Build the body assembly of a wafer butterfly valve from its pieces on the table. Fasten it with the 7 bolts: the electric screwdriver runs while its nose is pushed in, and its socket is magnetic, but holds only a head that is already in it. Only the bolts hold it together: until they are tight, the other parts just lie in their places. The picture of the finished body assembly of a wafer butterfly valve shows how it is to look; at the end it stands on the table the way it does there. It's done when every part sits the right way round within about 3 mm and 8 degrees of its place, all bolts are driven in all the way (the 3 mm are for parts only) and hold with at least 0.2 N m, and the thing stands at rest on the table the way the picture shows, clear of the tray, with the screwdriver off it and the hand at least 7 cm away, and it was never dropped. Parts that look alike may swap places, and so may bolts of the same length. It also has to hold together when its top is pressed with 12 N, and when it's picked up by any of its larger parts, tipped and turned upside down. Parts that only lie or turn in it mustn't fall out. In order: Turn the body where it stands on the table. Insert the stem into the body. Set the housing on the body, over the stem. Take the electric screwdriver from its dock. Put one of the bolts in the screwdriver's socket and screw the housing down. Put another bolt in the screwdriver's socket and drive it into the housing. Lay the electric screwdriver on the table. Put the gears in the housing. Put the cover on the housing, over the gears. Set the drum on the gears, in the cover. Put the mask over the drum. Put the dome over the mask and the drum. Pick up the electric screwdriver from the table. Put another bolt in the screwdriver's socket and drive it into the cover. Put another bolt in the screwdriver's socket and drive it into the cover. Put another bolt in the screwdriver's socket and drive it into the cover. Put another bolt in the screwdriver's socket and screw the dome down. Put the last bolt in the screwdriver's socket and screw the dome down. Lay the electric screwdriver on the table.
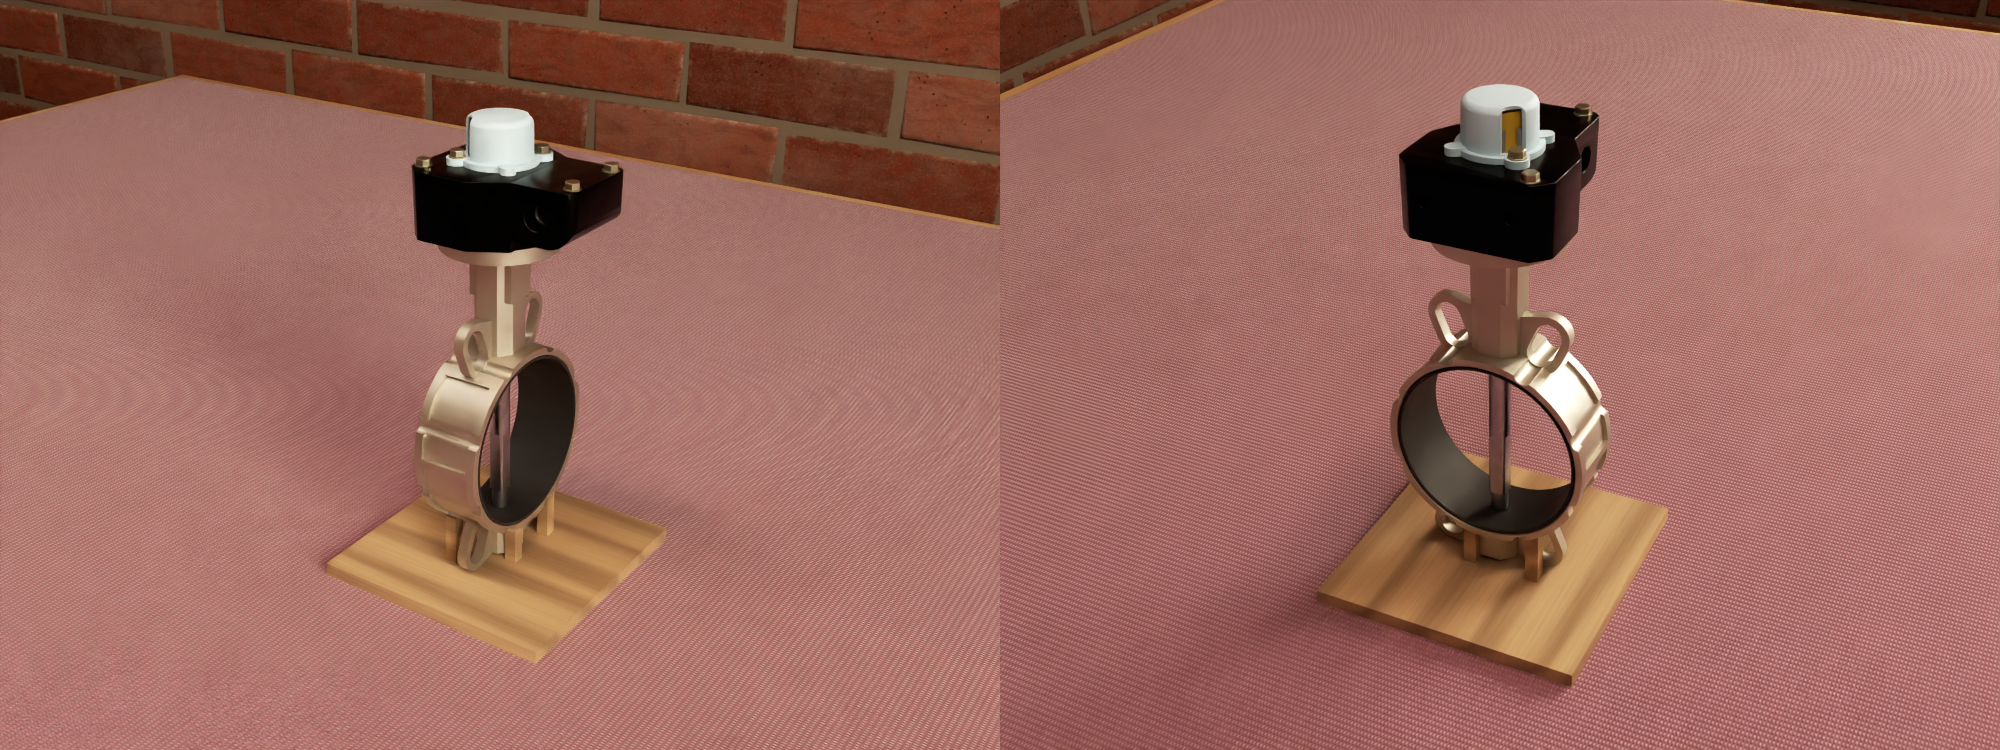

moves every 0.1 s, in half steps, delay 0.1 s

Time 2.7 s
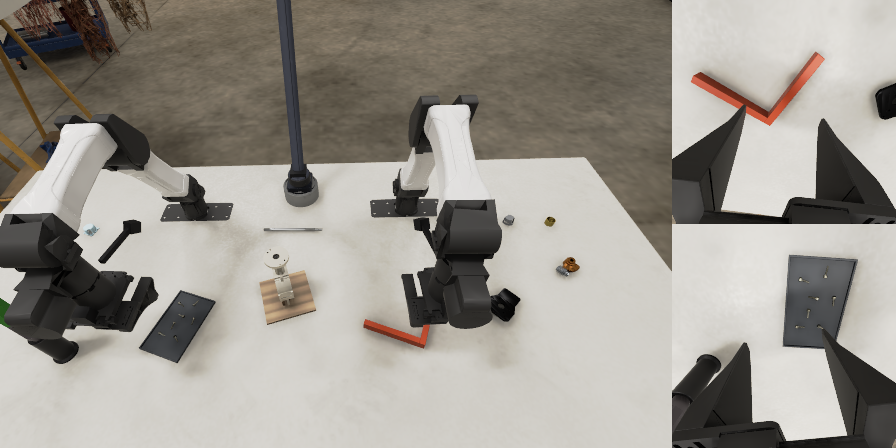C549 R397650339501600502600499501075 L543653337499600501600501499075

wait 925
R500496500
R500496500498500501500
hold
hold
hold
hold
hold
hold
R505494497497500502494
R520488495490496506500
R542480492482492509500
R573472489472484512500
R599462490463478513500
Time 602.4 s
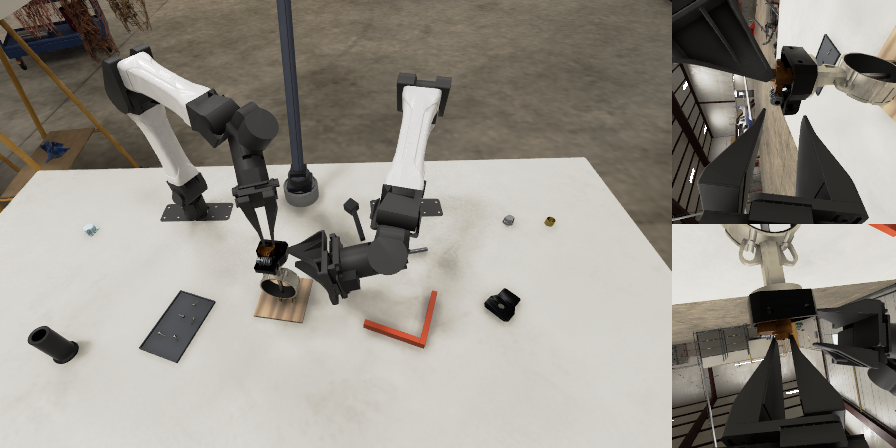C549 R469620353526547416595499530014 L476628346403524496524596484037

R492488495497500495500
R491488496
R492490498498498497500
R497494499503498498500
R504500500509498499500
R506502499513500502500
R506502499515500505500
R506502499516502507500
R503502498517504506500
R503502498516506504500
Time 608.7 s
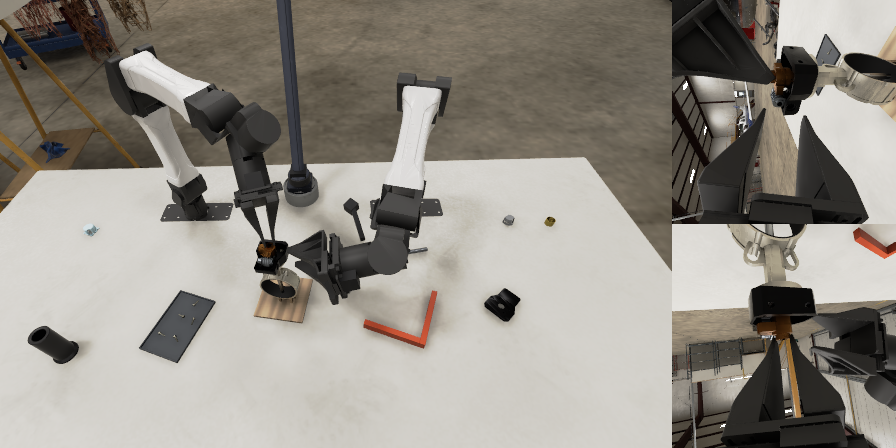C549 R469620352528556422594503535014 L476628346403523496524596483037

hold
hold
hold
hold
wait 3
R502490496497496495500
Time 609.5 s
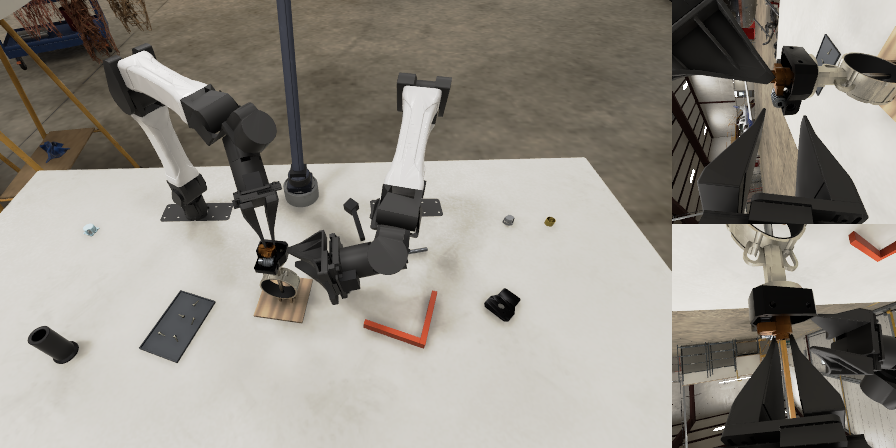C549 R469620352531556423592503539014 L476628346403523496524596483037

R507496496498494497500
R505502497499492498500
R503506498500494500500
R498506497500500500500
R494506494499506498500
R495506496498508497500
R499506498
R502504499497508495500
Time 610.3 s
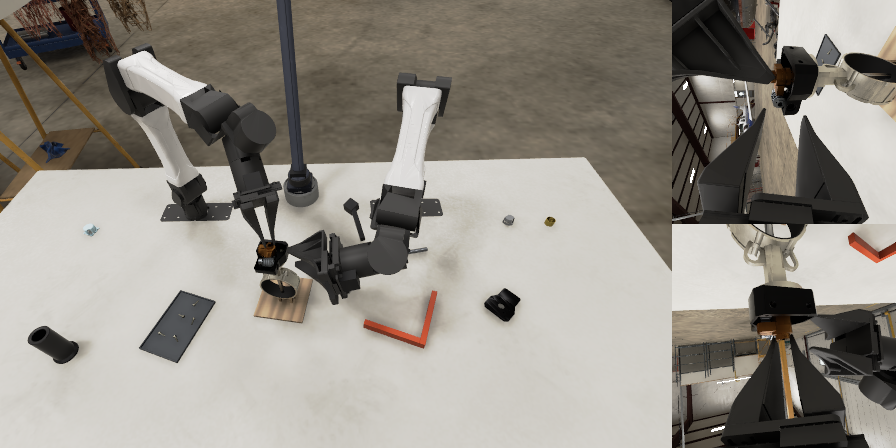C549 R469621352531557424592503540014 L476628346403523496524596483037

R503504498496508493500
R501504497495508496500
R499506498496506498500
R503508501499500498500
R505508504500496500500
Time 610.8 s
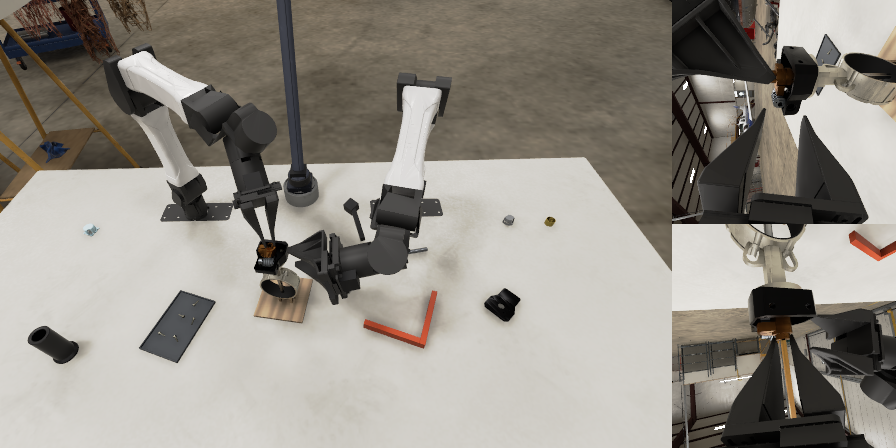C549 R469621352531556423592502539014 L476628346403523496524596483037

R502508499
R500508496
R499508494
R500508496
hold
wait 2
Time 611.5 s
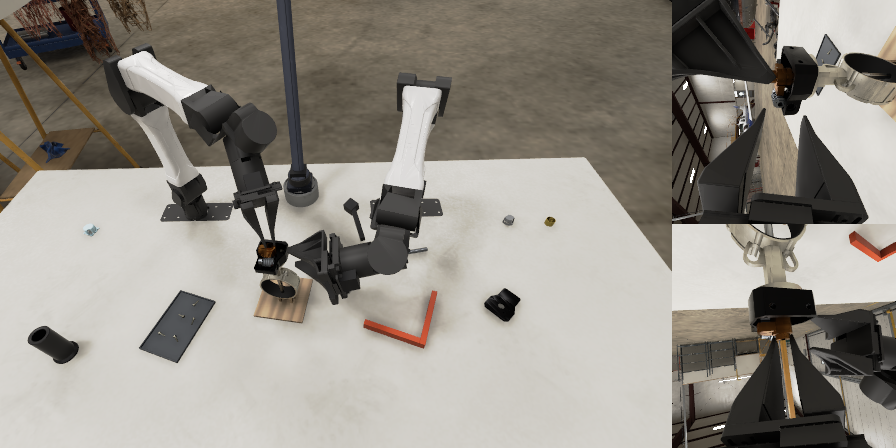C549 R469621352531556423592503539014 L476628346403523496524596483037

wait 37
R502500496
R508488493497494495500
R509488492497492495500
R507498496499490498500
R504506500502492499500
R502510499502498496500
R498510497504504495500
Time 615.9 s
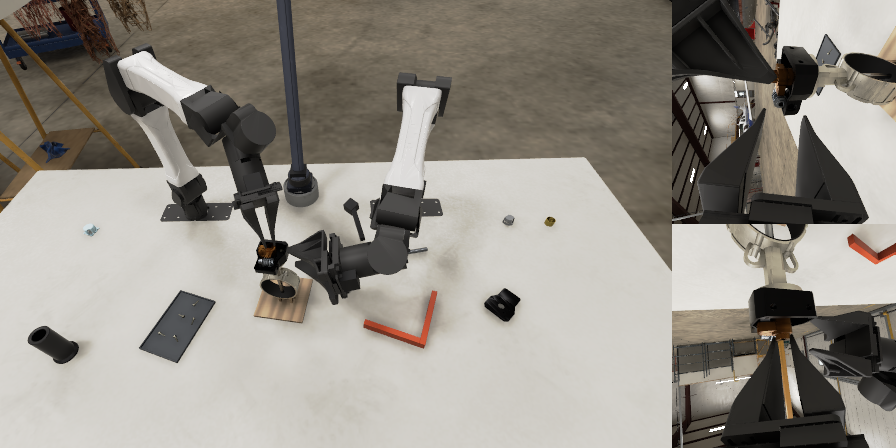C549 R469621352532557424591503541014 L476628346403523496524596483037

R492508491501508495500
R492508491499512494500
R499506494
R503506498
R502506499
R499512503499504498500
R495520508503498505500
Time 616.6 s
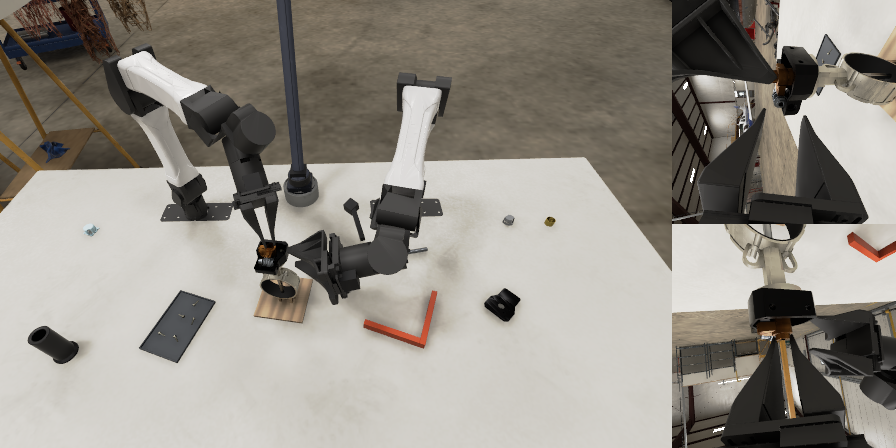C549 R469621352532556424592502539014 L476628346403523496524596483037

R493524511505494509500
R489524504
R485524502507496508500
R485524502
R488524503507498508500
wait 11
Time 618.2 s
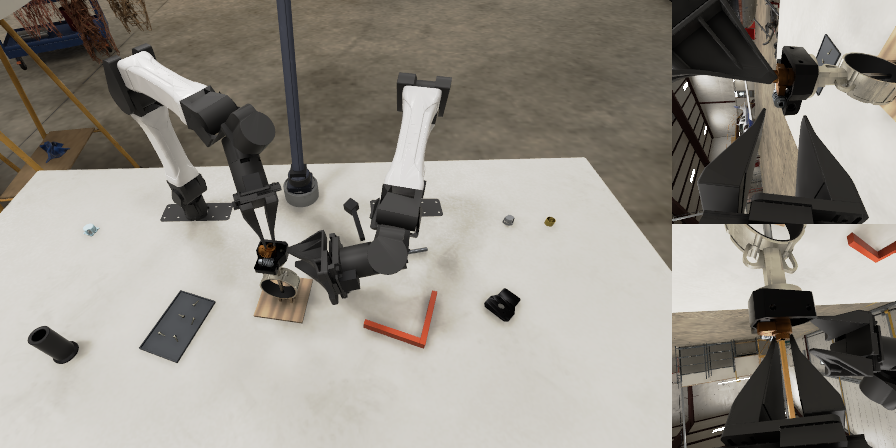C549 R469621352532557424592502540014 L476628346403523496524596483037

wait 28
R489520504
R496508500505500501500
R504494495505502497500
R505490492507502496500
R504490495508502498500
R506490494
hold
hold
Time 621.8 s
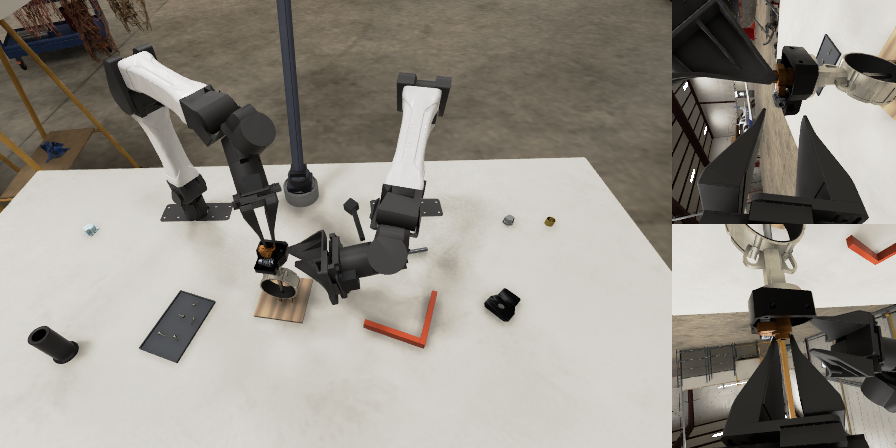C549 R469621351532558425592501540014 L476628346403523496524596483037

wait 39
R506492494502500496500
R508488493500496496500
R510484489497492495500
R508492493498490497500
R505502497500490500500
R500506496500496500500
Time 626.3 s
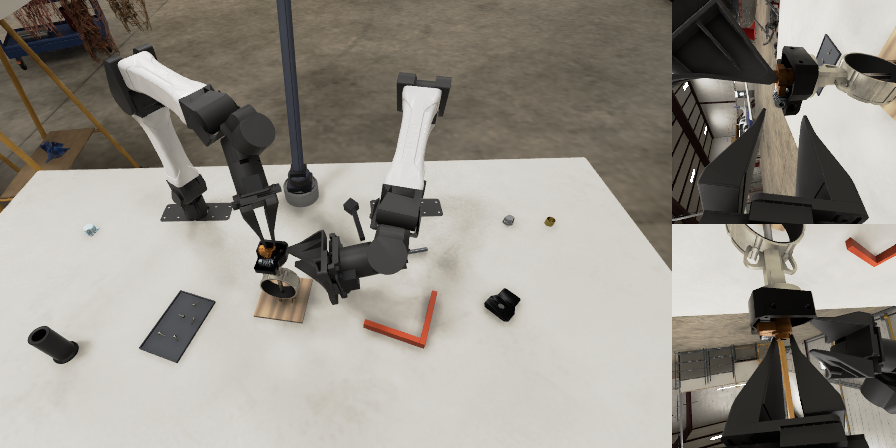C549 R469621351532559426591501541014 L476628346403523496524596483037

R494508494499504498500
R495508496498508497500
R499508498500510496500
R502506499499512494500
R503504498498512492500
R501506495
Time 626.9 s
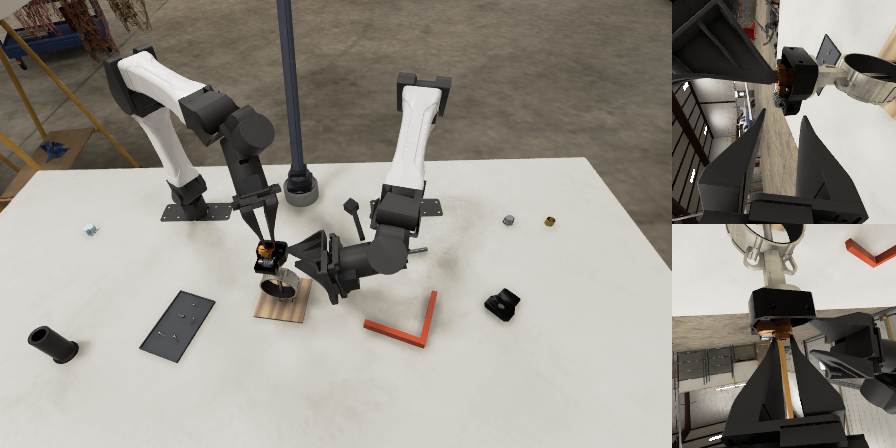C549 R469621352532559426591501541014 L476628346403523496524596483037

R500508496497510495500
R499510494499506498500
R499510494500500500500
R501500490499496498500
R507484489497496495500
R510480489496494493500
R510480489496496493500
hold
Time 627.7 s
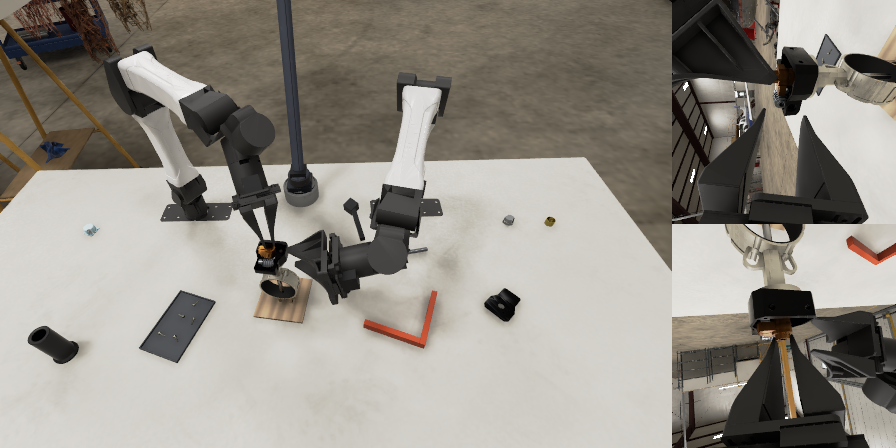C549 R469621351532559426592501540014 L476628346403523496524596483037

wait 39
R508480493
R501480497499500494500
R496480498501498495500
R498478497
R497476495500496496500
hold
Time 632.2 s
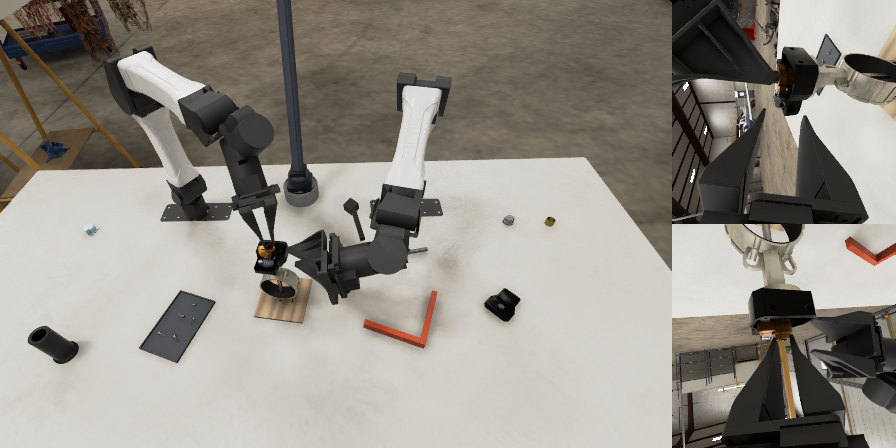C549 R469621351533559426591500540014 L476628346403523496524596483037

R500476496
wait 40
R501486495498494497500
R505496492496490498500
R504496495496488498500
R502494499496488498500
